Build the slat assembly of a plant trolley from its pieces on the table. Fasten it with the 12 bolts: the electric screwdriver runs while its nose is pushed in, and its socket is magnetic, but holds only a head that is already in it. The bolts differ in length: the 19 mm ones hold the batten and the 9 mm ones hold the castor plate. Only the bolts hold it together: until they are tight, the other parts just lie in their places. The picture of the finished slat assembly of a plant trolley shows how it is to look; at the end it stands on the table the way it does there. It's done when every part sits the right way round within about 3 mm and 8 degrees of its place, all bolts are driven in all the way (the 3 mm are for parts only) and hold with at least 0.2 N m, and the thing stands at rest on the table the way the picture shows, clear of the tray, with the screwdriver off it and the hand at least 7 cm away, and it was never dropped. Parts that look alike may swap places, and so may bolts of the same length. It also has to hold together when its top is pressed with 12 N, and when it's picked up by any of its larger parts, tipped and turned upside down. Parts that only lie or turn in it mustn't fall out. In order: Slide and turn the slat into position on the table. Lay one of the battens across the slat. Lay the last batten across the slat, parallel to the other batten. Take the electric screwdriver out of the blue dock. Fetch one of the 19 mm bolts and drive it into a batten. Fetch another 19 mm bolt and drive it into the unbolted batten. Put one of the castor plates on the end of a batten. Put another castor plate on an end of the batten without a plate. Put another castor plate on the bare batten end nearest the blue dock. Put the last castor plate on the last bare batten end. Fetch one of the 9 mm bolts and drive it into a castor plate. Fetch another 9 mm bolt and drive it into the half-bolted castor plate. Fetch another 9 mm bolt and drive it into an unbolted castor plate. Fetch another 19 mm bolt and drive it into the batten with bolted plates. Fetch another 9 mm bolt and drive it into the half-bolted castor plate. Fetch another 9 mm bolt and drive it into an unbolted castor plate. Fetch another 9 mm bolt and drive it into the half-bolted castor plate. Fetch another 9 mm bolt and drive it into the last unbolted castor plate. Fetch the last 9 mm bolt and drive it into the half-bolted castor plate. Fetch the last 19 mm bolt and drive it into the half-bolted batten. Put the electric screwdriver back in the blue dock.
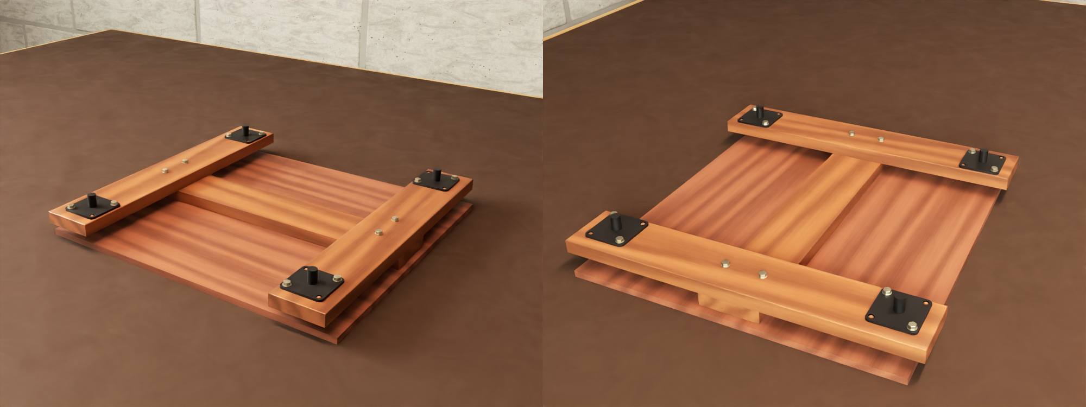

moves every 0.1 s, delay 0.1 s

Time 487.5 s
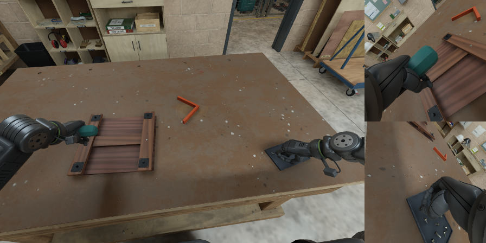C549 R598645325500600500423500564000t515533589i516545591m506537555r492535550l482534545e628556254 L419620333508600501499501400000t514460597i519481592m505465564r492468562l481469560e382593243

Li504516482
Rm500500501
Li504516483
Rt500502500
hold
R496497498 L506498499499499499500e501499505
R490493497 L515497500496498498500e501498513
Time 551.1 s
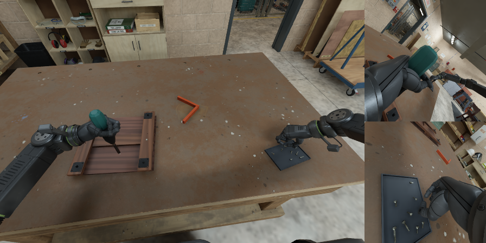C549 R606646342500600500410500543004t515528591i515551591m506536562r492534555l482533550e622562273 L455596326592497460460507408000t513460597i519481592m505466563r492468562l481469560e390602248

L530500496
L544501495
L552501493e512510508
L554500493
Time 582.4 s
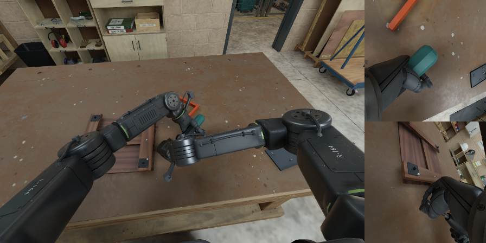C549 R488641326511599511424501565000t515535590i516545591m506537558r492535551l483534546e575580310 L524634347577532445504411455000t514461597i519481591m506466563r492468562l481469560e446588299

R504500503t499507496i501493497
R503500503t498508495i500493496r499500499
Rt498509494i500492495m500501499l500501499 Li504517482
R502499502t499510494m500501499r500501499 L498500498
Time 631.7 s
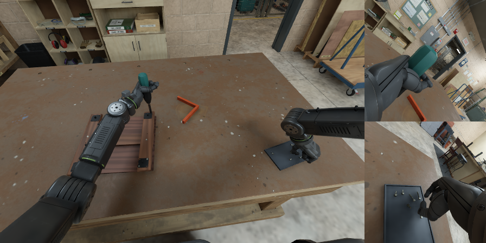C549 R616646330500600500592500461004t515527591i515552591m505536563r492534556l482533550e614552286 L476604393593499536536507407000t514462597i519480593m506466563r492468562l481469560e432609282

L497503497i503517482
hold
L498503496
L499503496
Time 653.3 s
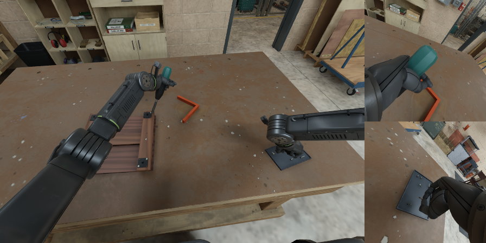C549 R595640330501600500599499515000t515534591i516544591m506537556r491535550l482534545e613548286 L494613402584551516534473410000t513462597i519480592m506466563r492468562l481469560e444586299

R472497495500480500500 L527508454476511500500e501501499
R472498495500480500500 L528511452476512500500
R472498495500480500500 L529515450475513500500i504518480
R472499494500480501500 L529517448475513500500
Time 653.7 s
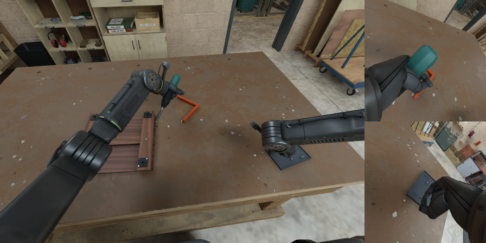C549 R587639329501600500593500536000t516533591i516544591m506537556r491535550l482534545e612547288 L503617387585553494525451417000t513462597i518479593m506466563r492468562l481469560e444587299

R471499494500479501500 L530519446475513499500e506502499
R471499494500480500500 L530521445476512499500i504517483e502499500
R471499494500480500500 L529523444476512499500i503516483e500496502
R471498494500480500500e495503506 L528525444476512499500e502495502
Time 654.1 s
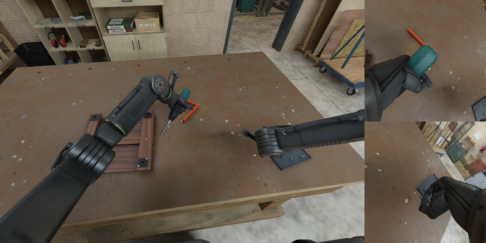C549 R578639328500600500583500556000t516533591i516544591m506537556r491535550l482534545e610547290 L513623370583547471515430430000t513462597i518480593m506466563r492468562l481469560e445589298

R472498494500480501500 L525524446477512499500i504518481e504494503
R473498494500480501500t500503498e501511500 L521522450479511500500e506493504
R472499495501480501500e501513500 L516518459483509500500e506493503
R472499495501480500500e501514500 L510513469487507500500
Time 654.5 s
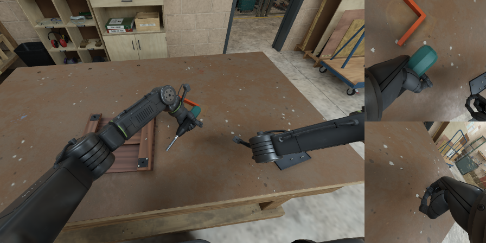C549 R569639327500600500569500572000t516533591i516544591m506537556r491535550l482534545e609548292 L521631353579537451507415447000t513462597i518480593m506466563r492468562l481469560e445588298

R472499495501480500500 L505507481e505496502
R472499495500479500500e496506505 L502503489
R472498495500479500500e497506504
R472500494500480500500e498511502 Li503517482
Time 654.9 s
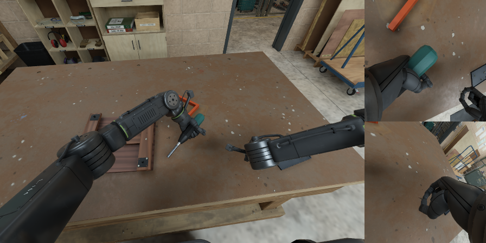C549 R560639326500600500551500586000t516533590i516544591m506537556r491535550l482534545e609551293 L523634347577532444504411455000t513462597i519480592m506466563r492468562l481469560e445588299

R472500494500480501500e499513501 Li503516483e502498501
R471500495500480501500e499513501
R472500495500480501500 Li504517482
R472501495500480500500e496510504
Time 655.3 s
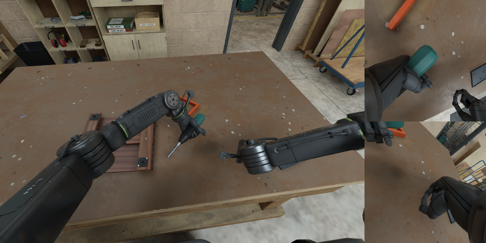C549 R552639325500600500531500595000t516533590i516544591m506537556r491535550l482534545e608554293 L523634347577532444504411455000t513462597i518480592m506466563r492468562l481469560e445588299

R472501495501480500500
R472500495501480500500e495509504
R472500494500480501500e496510504 Le501501501
R472500494500479501500
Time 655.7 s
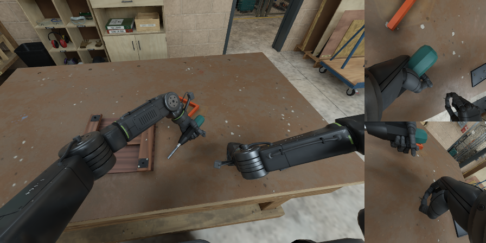C549 R543641324501600500510500600000t516533590i516544591m506537556r491535550l482534545e606558295 L523635347577532444504411455000t513462597i519480592m506466563r492468562l481469560e446588299

R472500495500479501500
R471499495500480500500e492505507
R471500495500480500500 Li503516483
R471501494500480500500e492510506
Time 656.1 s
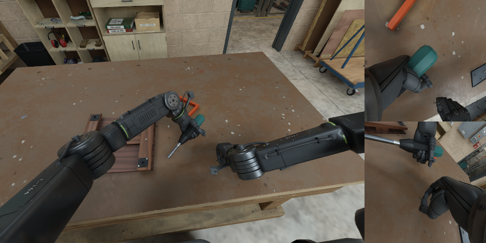C549 R534640322500600500488500599000t516533590i516544591m506537556r491535550l482534545e604560297 L523634347577532444504411455000t513462597i519480592m506466563r492468562l481469560e446588299

R472501494500480501500
R472501494500480501500
R472500494500480501500
R472500494500480500500
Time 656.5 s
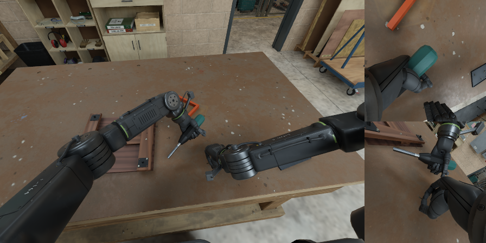C549 R525640321500600500466500594000t516533590i516544591m506537556r491535550l482534545e602561299 L523634347577532444504411455000t513462597i518480592m506466563r492468562l481469560e446587299

R472500495500480500500 Li503516483
R472501495501480500500
R472501495501480501500e482495513
R472501495500480501500
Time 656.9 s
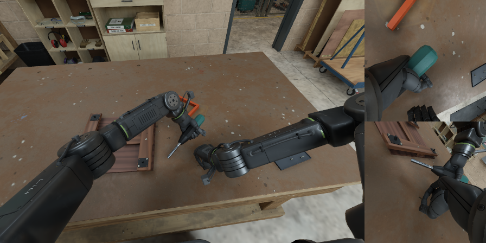C549 R517641320500600500447500585000t516534590i516544591m506537556r491535550l482534545e597561303 L523634347577532444504411455000t513462597i518480592m506466563r492468562l481469560e446587299

R473501495500480501500
R474501495500481500500
R478500495500484500500
R483500496500488500500
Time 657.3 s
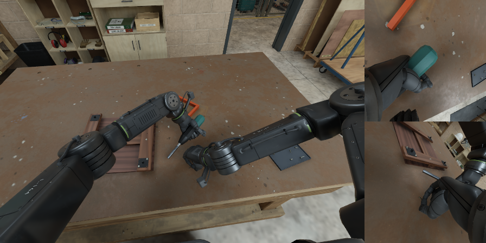C549 R508642318500600500430500571000t516534590i516544591m506537556r491535550l482534545e591560307 L523635347577532444504411455000t513462597i518480592m506466563r492468562l481469560e446588299

hold
Li503516484
hold
hold
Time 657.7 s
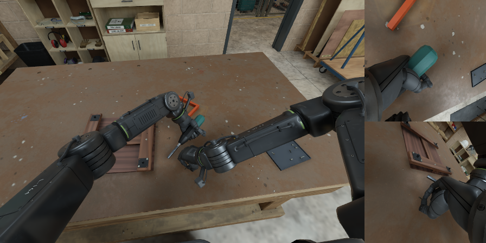C549 R505642318500600500424500565000t516534590i516544591m506537556r491535550l482534545e588559309 L523635347577532444504411455000t513462597i518480593m506466563r492468562l481469560e446588299

Li504518481
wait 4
Li503517482
hold
Ri500498499
R496497498 Li504517482
R489493496
R478487495
R467482496500499499500e468488515
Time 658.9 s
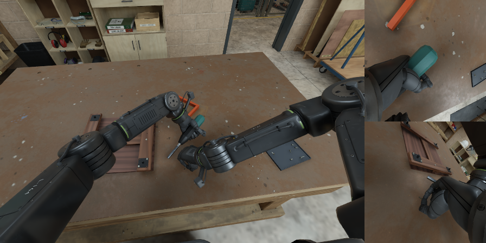C549 R504641318500600500424500566000t515534590i516544591m506537556r491535550l482534545e587559309 L523635347577532444504411455000t513462597i518480593m506466563r492468562l481469560e446588299

R458482500
R454485508t499503499
R453490516
R454495522e455494511
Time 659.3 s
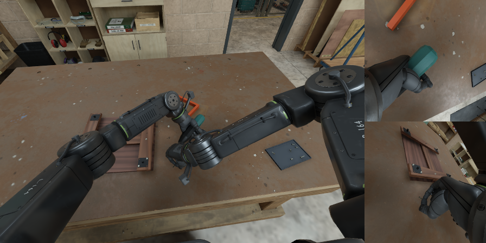C549 R493636318501600500424501565000t515534590i516544591m506537556r491535550l482534545e577555314 L523634347577532444504411455000t513462597i519480592m506466563r492468562l481469560e446587299

R459498523 Li503516483
R466499520
R475499514
hold
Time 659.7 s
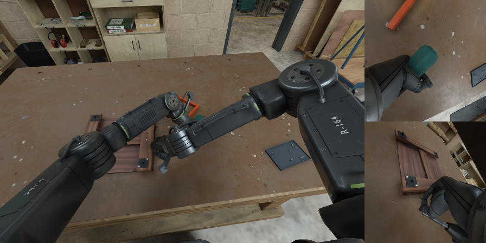C549 R480636325501600499424501565000t514534591i516544591m506537556r491535550l482534546e564555317 L523635347577532444504411455000t513462597i519480592m506466563r492468562l481469560e446588299

Rt501503498
hold
Li503516483
hold
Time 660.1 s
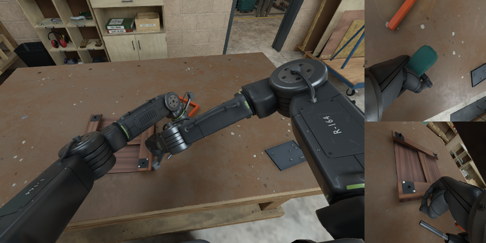C549 R477636327501600499424501565000t515534590i516544591m506537556r491535550l482534546e561555318 L523635347577532444504411455000t513462597i519480592m506466563r492468562l481469560e446588299

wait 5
Li503516484
R500500499
R504504496
R509509493 Li504518481
R515516489
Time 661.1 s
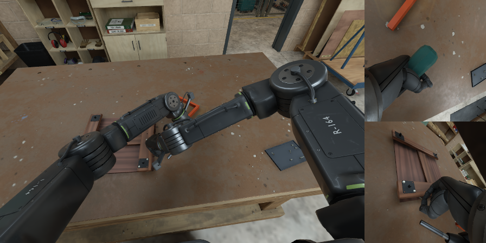C549 R477637327500600500424501565000t515534590i516544591m506537556r491535550l482534546e561555318 L523635347577532444504411455000t513462597i518479593m506466563r492468562l481469560e446588299

R520520487499500500500
R520518489
R518512494e513506498
R512506498 Li503517482e501502501
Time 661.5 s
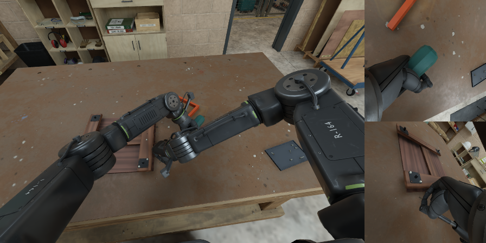C549 R483642324500600499424501565000t515534590i516544591m506537556r491535550l482534546e565560317 L523635347577532444504411455000t513462597i518480592m506466563r492468562l481469560e446588299

hold
hold
Li504517482
hold
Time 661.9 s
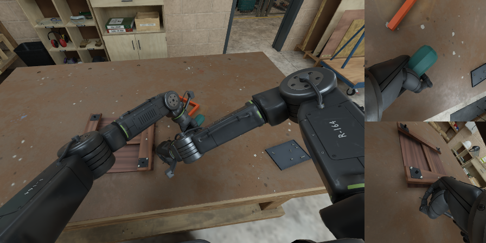C549 R485642324500600499424501565000t515534590i516544591m506537556r491535550l482534546e567559316 L523634347577532444504411455000t513462597i518480593m506466563r492468562l481469560e446588299

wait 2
R500498499t501505496i501495497
R502497499t501509494i501491495l500500499
R503496500t502511492i502490493m500501499r500501498
R503495501m500501498l500500498 Li503516483
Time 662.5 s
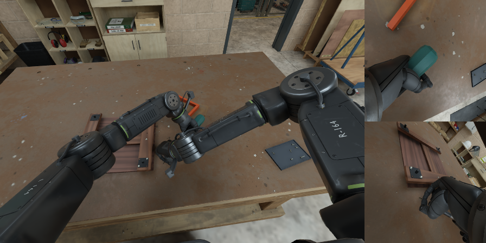C549 R486642324500600499424501565000t515534590i517544591m506537556r491535550l482534545e568558316 L523634347577532444504411455000t513462597i519480592m506466563r492468562l481469560e446588299

R503496502501501499500t502512493i501489493
R502497501503500498500m500500498r500501498l500501499
R502498501506500495500l500501499
R502499501509500492500 Li503516483
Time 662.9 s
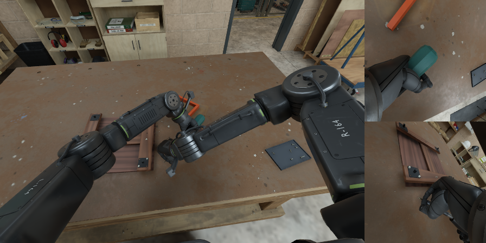C549 R486641325502600500424501565000t515534590i516544592m506538554r491536548l482535543e568557316 L523634347577532444504411455000t513462597i518480592m506466563r492468562l481469561e446588299

R502499502510500492500
R502498502508500493500i503489492
R502498502
R503499502503500497500
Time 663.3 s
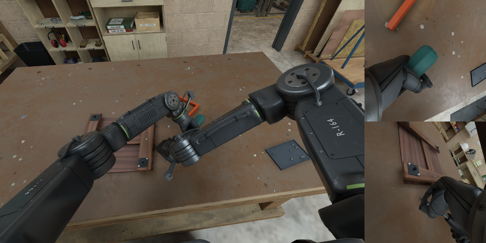C549 R487640326509599509424501565000t516535590i516543591m506537553r491536547l482535543e565557317 L523634347577531444503411454000t513462597i518480592m506466563r492468562l481469561e446588299

R503499503
R503499503
R503499503
R502499503 Li503516484
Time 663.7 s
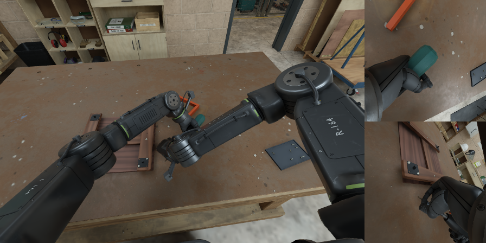C549 R488640326511599511424501565000t516535589i516543591m506537553r491536547l482535543e564556317 L524634347576532444503411454000t513462597i519481592m506466563r492468562l481469561e446587299

hold
R502500502t500510494i502490494
Li504517482
Li504518481
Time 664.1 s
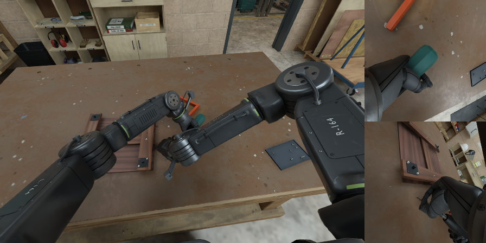C549 R488640327511599511424501565000t517535589i516543591m506537553r491536547l482535543e564556317 L524634347576531443503411454000t513462597i518480593m506466563r492468562l481469561e446587299

hold
Rt500511494
hold
R500499499 L499498498500500501500
Li503517482
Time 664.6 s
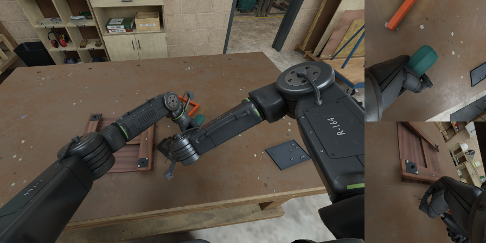C549 R488640327511599511424501565000t517536590i516543591m506537553r491536547l482535543e565556317 L523634347577531444502411454000t513462597i518480593m506466563r492468562l481469561e446588298

Ri502490493
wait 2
Li504517482
R499500498 L500498499
R498502496
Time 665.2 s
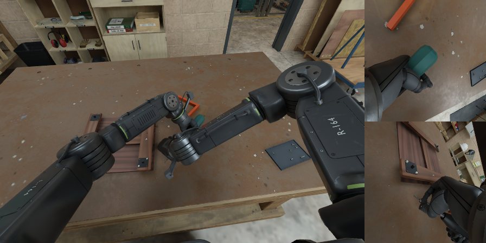C549 R488640327511599511424501565000t517536590i516543591m506537553r491536547l482535543e565556317 L523634347577531444502411454000t513462597i518480593m506466563r492468562l481469561e445588298

R497503494499500501500
R497503493495500505500t499506496i501494496m500500502r500500501l500500501
R497502493491500508500t499498499i500502499m500500505r500499503l500499502
R497501493490500509500t498492500i499508500m500499507r500497506l501498506
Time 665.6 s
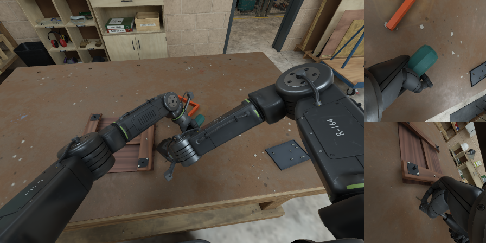C549 R487641326509599508424501565000t516536590i516543591m506537554r491536547l481535543e565557317 L523634347577531444502411454000t513462597i519480592m506466563r492468562l481469561e445588298

R496498493491500508500t498492501i499508501m500500504r500498507l500498504 Li503516483
R495490491
R497483488m500500502l500500501
R513484483m500500503l501500501e515489497
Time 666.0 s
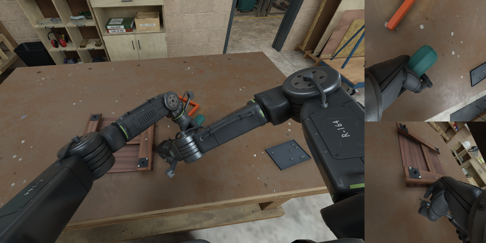C549 R486640323501600500424501565003t514528590i515551592m506537559r492534554l481533548e568558316 L523634347577531444503411454000t513462597i518480592m506466563r492468562l481469561e445588298

R532491480r500500501
R547504482l500500501 Li503516483
R552514487l500500501
R544518492l500500501
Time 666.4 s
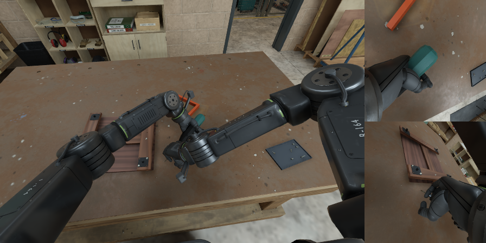C549 R495637318500600500424500565004t514527590i515551592m506537562r492534555l482533549e577555314 L523633347577531444503411454000t513462597i518480592m506466563r492468562l481469561e445588299

R533516495e527506487 L499499499
R519510496
hold
R503502498
